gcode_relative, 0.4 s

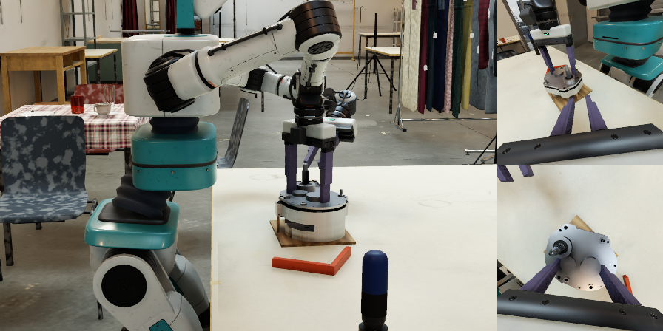R 348 -66 101, 0 1 -100, 63 -78 -1, 96. L 392 143 128, -43 -75 -50, -87 50 0, 27. Base. Camera 140 -1693 519, 4 98 -21, 100 -4 -1

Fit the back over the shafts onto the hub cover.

T1 G91 G1 X-0.8 Y0.8 Z1.5 A0.0 B0.0 C0.0 S86.4
